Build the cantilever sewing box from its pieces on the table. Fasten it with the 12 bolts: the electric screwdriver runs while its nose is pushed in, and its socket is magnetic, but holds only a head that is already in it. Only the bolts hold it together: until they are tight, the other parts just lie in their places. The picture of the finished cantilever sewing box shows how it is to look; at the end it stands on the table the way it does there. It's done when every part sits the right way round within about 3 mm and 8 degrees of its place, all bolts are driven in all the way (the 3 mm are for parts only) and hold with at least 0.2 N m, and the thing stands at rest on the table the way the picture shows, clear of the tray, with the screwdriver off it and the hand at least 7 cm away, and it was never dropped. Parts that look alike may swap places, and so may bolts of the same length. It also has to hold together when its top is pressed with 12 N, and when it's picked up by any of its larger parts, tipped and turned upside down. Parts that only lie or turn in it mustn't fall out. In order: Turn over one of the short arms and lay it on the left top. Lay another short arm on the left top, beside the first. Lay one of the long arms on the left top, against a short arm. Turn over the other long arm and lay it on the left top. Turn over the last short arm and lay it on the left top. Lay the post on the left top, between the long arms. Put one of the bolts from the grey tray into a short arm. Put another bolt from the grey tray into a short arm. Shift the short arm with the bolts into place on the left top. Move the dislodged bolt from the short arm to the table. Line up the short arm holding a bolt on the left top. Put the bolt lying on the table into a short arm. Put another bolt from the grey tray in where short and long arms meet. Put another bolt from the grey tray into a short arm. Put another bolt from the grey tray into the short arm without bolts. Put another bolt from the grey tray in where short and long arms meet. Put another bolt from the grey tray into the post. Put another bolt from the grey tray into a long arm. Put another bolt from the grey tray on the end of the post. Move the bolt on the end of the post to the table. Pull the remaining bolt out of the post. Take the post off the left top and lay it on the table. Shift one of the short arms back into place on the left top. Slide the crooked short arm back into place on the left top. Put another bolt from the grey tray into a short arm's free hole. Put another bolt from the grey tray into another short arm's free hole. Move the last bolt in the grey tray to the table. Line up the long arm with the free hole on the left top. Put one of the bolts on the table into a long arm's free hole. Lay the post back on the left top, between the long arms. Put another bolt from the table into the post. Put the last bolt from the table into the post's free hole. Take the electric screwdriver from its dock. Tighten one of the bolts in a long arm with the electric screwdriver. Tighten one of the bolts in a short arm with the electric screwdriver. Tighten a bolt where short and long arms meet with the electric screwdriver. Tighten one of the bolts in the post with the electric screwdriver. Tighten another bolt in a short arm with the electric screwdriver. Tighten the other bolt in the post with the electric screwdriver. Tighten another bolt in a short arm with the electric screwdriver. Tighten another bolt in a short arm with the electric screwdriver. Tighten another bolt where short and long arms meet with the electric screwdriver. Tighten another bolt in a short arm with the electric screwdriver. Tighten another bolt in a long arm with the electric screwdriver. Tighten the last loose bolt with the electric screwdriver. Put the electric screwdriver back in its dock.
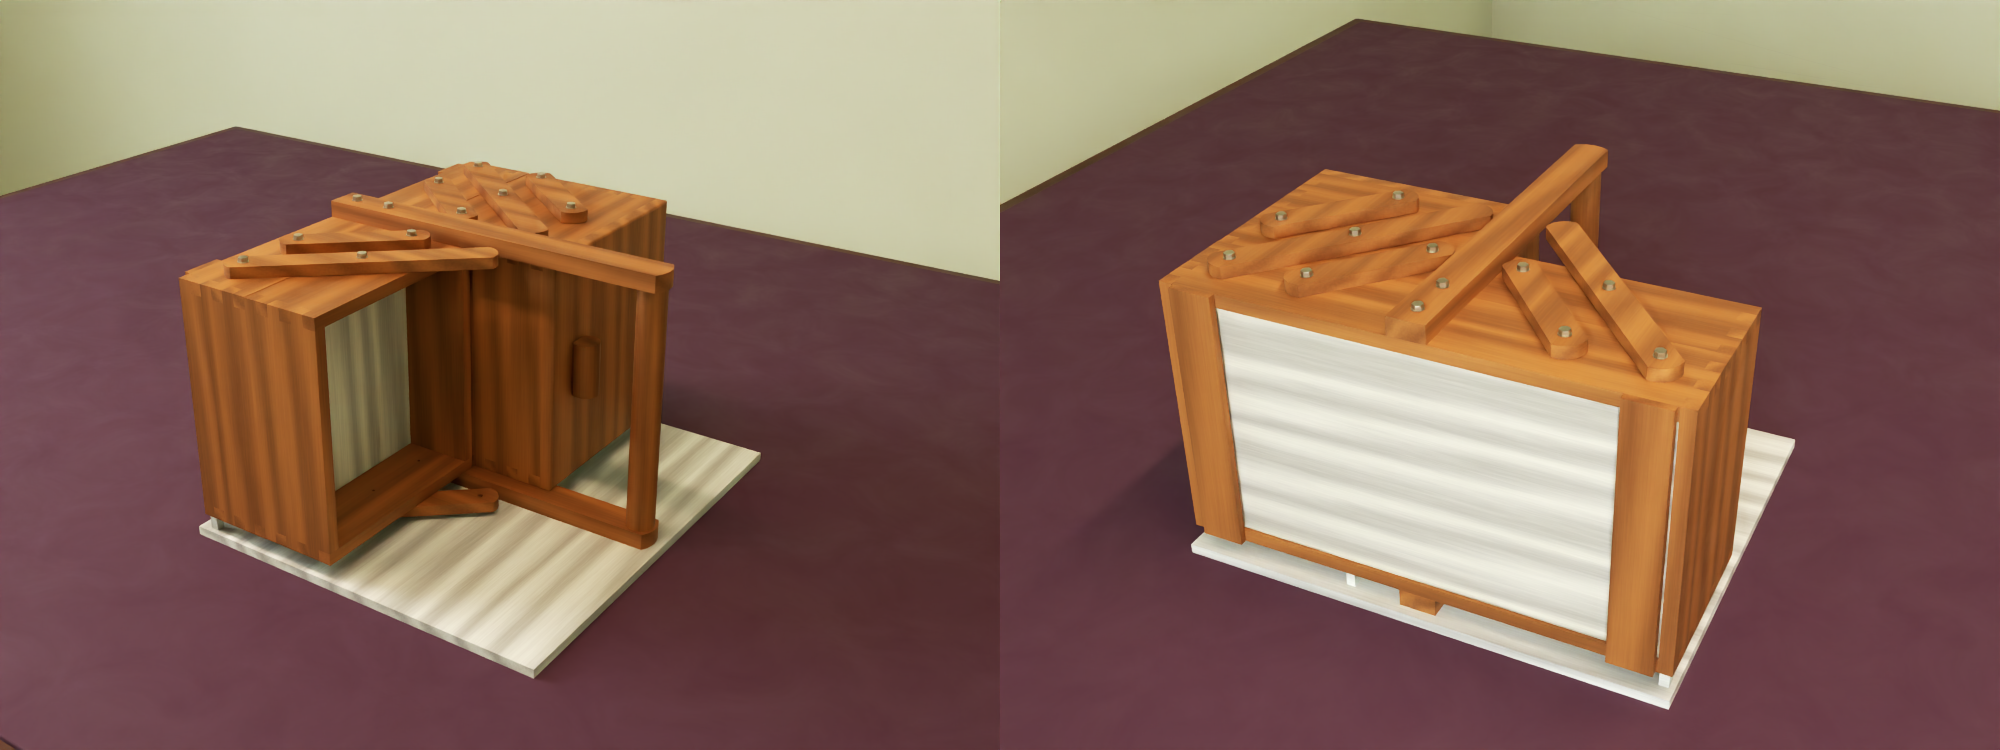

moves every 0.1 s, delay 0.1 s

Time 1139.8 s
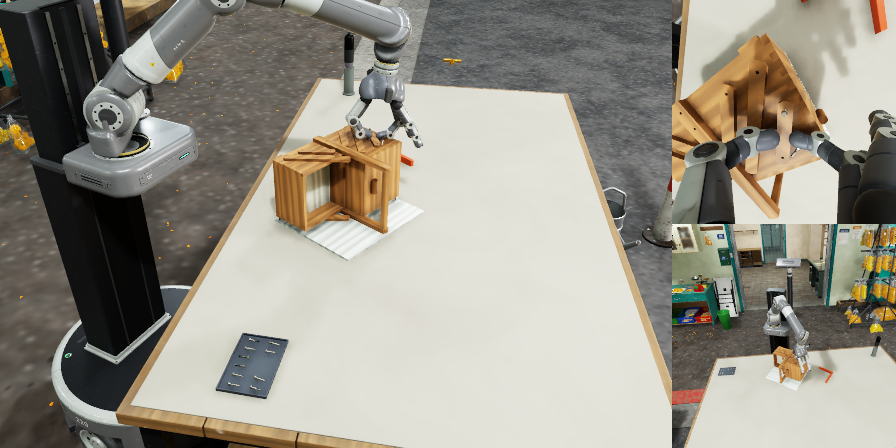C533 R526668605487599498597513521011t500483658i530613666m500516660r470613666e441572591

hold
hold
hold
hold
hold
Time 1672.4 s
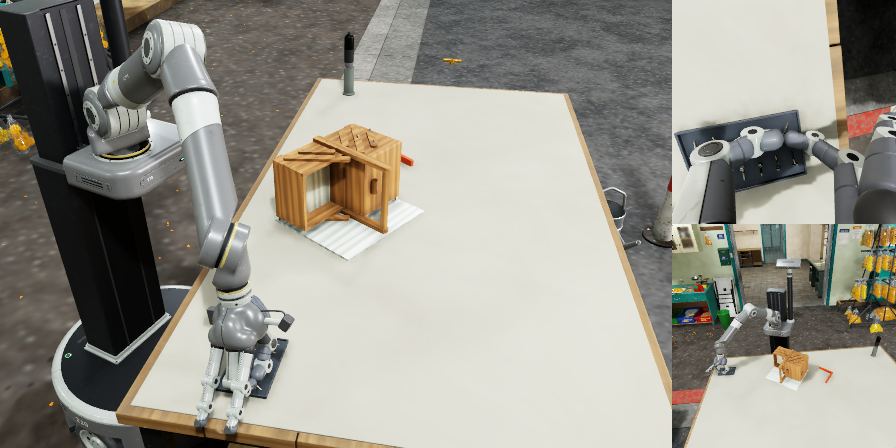C533 R464711438513597480459487410000t500487658i530621660m500510661r470621660e426587528

Rt500501498i500499500m500495497r500499500
Rt500501498i500497502r500497502
R500499500i500496503r500497503
R500497500i500499501r500499501
R500494500i500501499
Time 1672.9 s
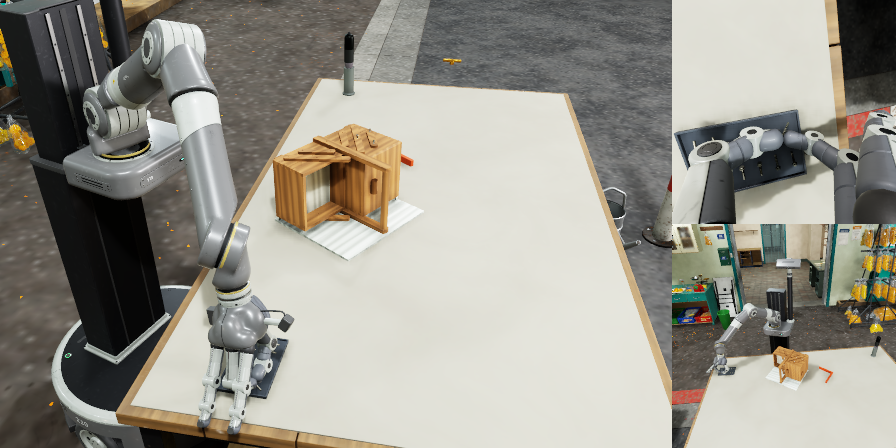C533 R464711438513597480459487410000t500487658i530613667m500509660r470615666e426587528

R500492500r500499501
R500490500
R500488500i500497502
R500489500i500495503
R500491500
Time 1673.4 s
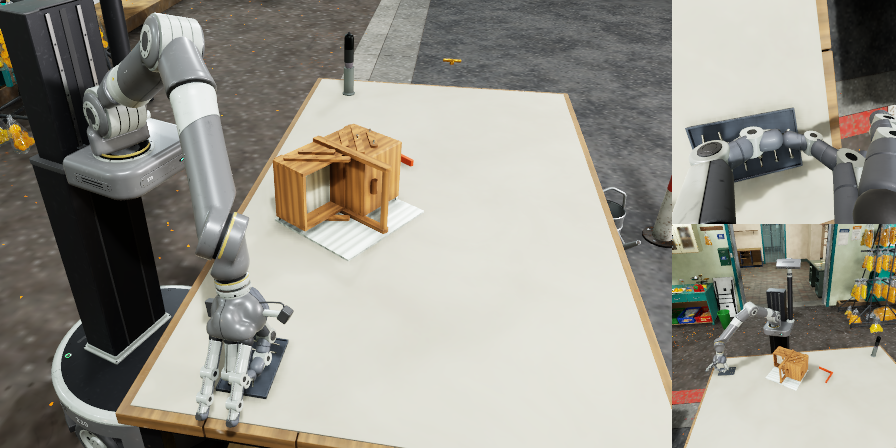C533 R464706438514597479459487410000t500487658i530613666m500508659r470615666e425585530

Ri500496503
Ri500496503
Ri500496502
Ri500499500
Ri500500499
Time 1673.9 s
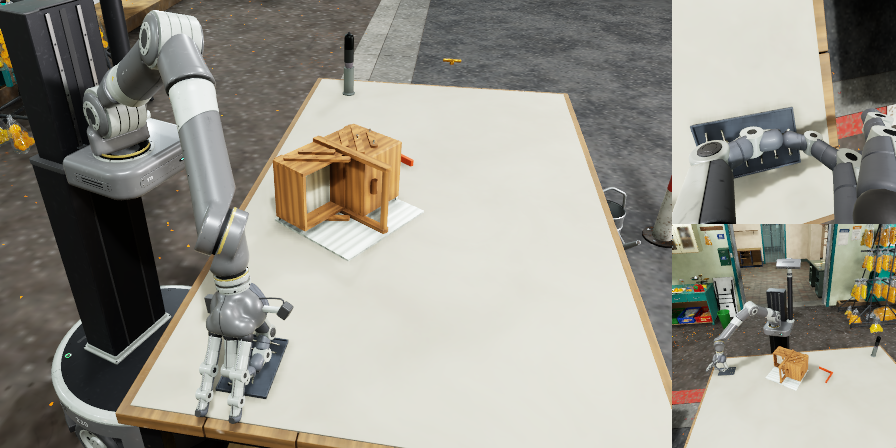C533 R464704438513597479459487410000t500487658i530606671m500508659r470614666e425584530

Ri500499500
Ri500499501
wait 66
R500499500i500501499m500498499
R500499501i500502499
R500497502500498500500i500503498r500501499
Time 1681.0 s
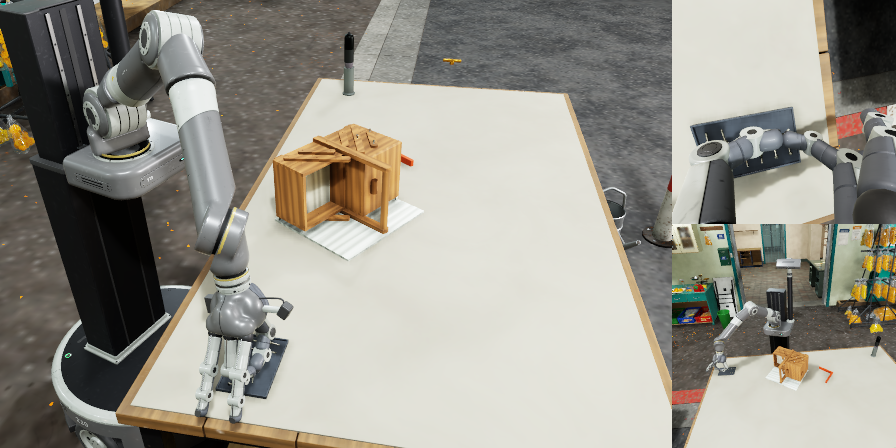C533 R464704438513597479459487410000t500487658i530606671m500508659r470614666e425584530

R501494505501496500500i500503498
R503490511501490501500i500503498m500499500r500502498
R505487518502484502500i500503498r500500499
R507484526503478503500r500498501
R509483532503473503500i500502499r500497502
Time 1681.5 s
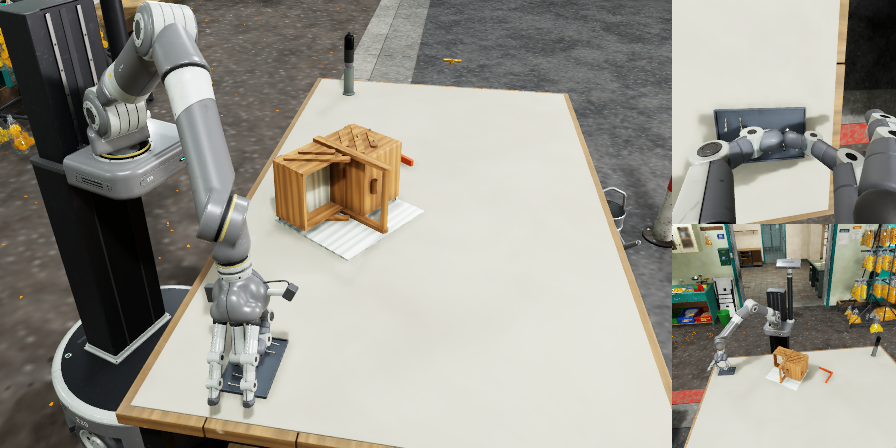C533 R466699445515598484478488403000t500487658i530610668m500508659r470615665e422580532

R510483535503470504500i500502499m500498499
R511482538503469505500
R512482538503469505500
R511482538502469505500i500501499
R511482538501469505500
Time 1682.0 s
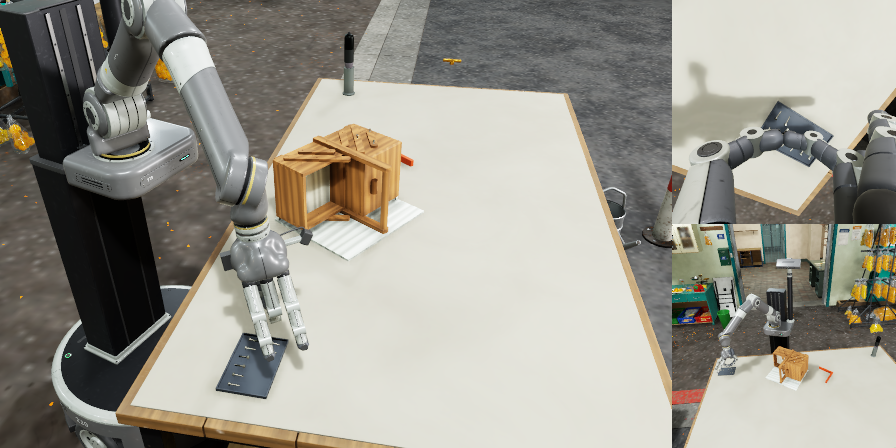C533 R472689466513599497536492407000t500487658i530612667m500508659r470612667e417571538

R512481539501469506500
R512482539500469506500
R511483539500469505500r500501500
R511482540500469504500t500501500
R511481540499469503500
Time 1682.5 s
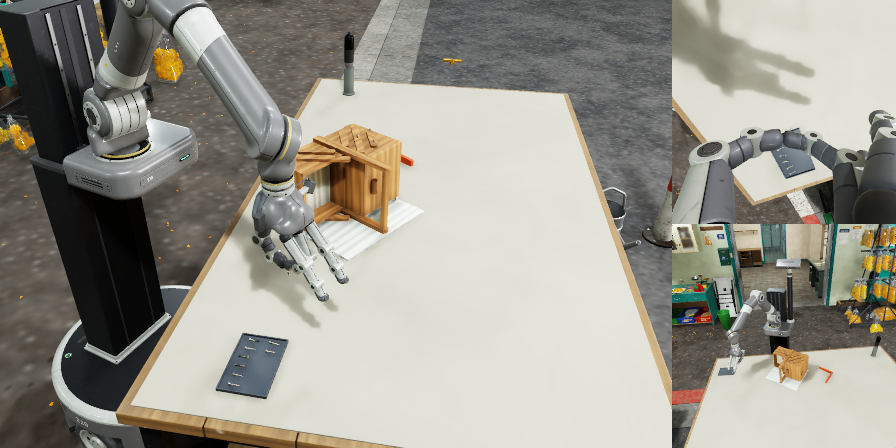C533 R478679488504600501583498445000t500487658i530613666m500508659r470613666e415563548

R511482540499469503500r500502498
R512482540500469502500r500504497
R512483538500470501500r500503497
R512482538500469500500r500500499
R511482539501469500500r500499500
